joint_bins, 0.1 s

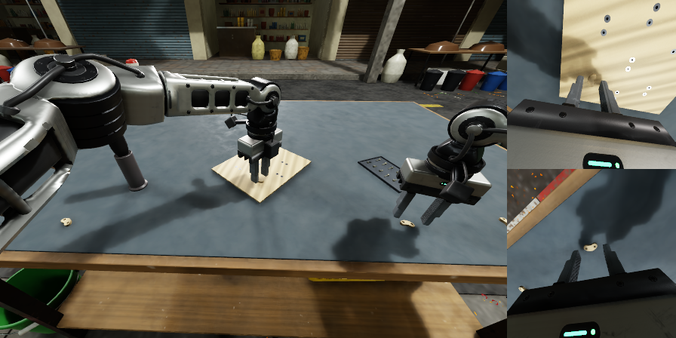R joints 114 66 -116 108 -82 83 -122, 411 -323 31, 0 0 -100, 32 95 0, 42. L joints 103 3 -111 59 -69 80 -79, 532 7 31, 0 0 -100, 75 -66 0, 30. Torso joints 231. Base. Camera 127 4 358, 79 4 -61, 5 -100 0

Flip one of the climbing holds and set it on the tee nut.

128 128 128 128 128 128 128 98 127 128 128 129 128 127 128 69 128 128 128 128
